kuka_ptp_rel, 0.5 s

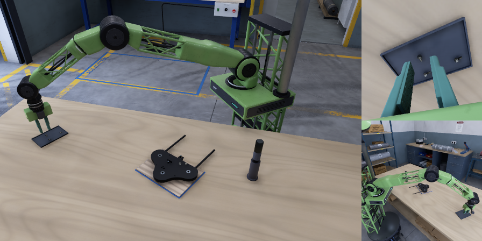R joints 10 67 57 5 59 -118, 1099 -165 33, -2 8 -100, -97 -26 0, 27. Torso joints 640. Base. Camera 968 1155 923, -34 -73 -59, -91 42 0

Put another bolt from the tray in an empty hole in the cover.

PTP_REL {A1 0.24, A2 1.06, A3 -1.37, A4 0.42, A5 0.53, A6 -0.44}
